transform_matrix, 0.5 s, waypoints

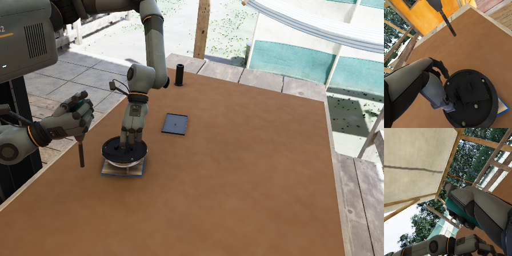R 517 -105 1084, -1 94 33, 98 -4 17, 0, tips 69 94 78, 24 36 85, 6 25 71, -12 22 63. L 533 27 863, -2 -1 -100, -50 86 0, 21, tips 17 -19 108, 26 -70 109, 6 -44 75, -13 -40 66. Base. Camera 1046 -617 1478, -35 76 -55, 87 48 10
right matrix: -0.176 0.984 -0.015 0.517 -0.327 -0.044 0.944 -0.105 0.929 0.171 0.329 1.084; gripper: 0.000; thumb: 0.069 0.094 0.078; index: 0.024 0.036 0.085; middle: 0.006 0.025 0.071; ring: -0.012 0.022 0.063
left matrix: -0.864 -0.503 -0.021 0.533 -0.503 0.864 -0.012 0.027 0.024 0.001 -1.000 0.863; gripper: 0.021; thumb: 0.017 -0.019 0.108; index: 0.026 -0.070 0.109; middle: 0.006 -0.044 0.075; ring: -0.013 -0.040 0.066
base: 0.000 0.000 0.000

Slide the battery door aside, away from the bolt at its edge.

right matrix: -0.177 0.984 -0.017 0.517 -0.320 -0.041 0.947 -0.104 0.931 0.173 0.322 1.084; thumb: 0.065 0.096 0.079; index: 0.024 0.034 0.079; middle: 0.006 0.026 0.065; ring: -0.012 0.025 0.059
left matrix: -0.864 -0.503 -0.017 0.533 -0.502 0.865 -0.010 0.027 0.020 0.000 -1.000 0.862; gripper: 0.018; thumb: 0.017 -0.023 0.108; index: 0.026 -0.069 0.109
